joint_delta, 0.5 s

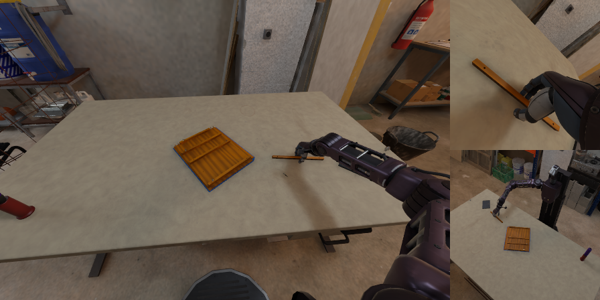R joints 65 64 -80 80 60 -42 36, 565 -388 19, 0 1 -100, 99 -14 0, 27, tips 12 19 104, 18 59 106, 3 59 105, -10 60 102, -23 62 92. Torso joints 582. Base. Head -5 45. Camera 132 -10 545, 70 -6 -71, -9 -100 0

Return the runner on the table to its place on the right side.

R530506515517517454486507t500496500i500504499m500504500r500504500l500504500 B500500500
